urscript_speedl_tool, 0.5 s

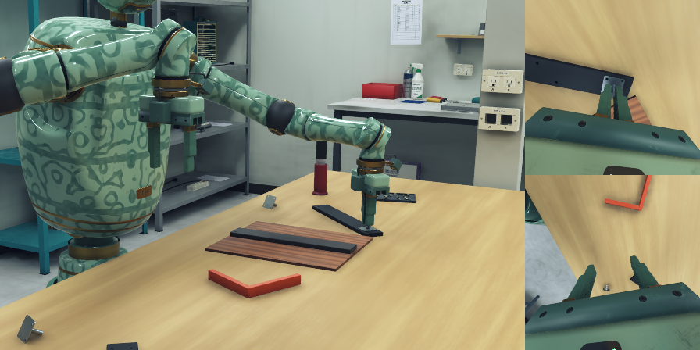R -159 246 1313, 0 100 -1, 88 0 -47, 62. L 268 468 1776, -1 100 0, 36 0 -93, 7. Base. Camera 502, 0 20 98, 100 -2 0

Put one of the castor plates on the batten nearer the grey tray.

speedl(in_tool([0.000, 0.000, 0.000, 0.00, 0.00, 0.00]), a=5) # right
rq_move(111) # right
speedl(in_tool([0.000, 0.000, 0.001, 0.00, 0.00, 0.00]), a=5) # left
rq_move(154) # left
set_base([0.000, 0.000, 0.000])
